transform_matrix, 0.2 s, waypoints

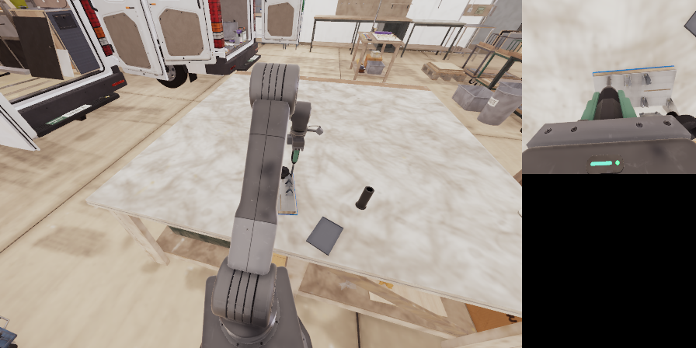R 622 -265 162, 1 0 -100, -98 17 -1, 32. Base. Camera -85 -12 736, 72 -10 -68, -13 -99 0
matrix: -0.173 -0.985 0.012 0.622 -0.985 0.173 -0.001 -0.265 -0.001 -0.012 -1.000 0.162; gripper: 0.032
base: 0.000 0.000 0.000

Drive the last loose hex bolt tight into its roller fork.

matrix: -0.174 -0.985 -0.001 0.623 -0.985 0.174 0.001 -0.266 0.000 0.001 -1.000 0.161; gripper: 0.000
